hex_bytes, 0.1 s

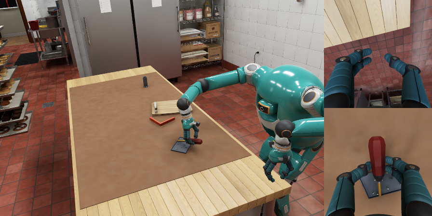R 122 853 1248, 21 97 -15, -66 3 -75, 24, tips 0 -21 145, 12 21 146, -12 21 146. L 431 776 831, 0 100 0, 100 0 6, 29, tips 0 24 145, 12 -22 146, -12 -23 146. Base. Camera 1669, -3 45 89, 100 7 0

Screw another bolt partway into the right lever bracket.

8187F67D5800800800EDC800800800800800800800800800800800800800800800C48800800800800800800800800800800800800
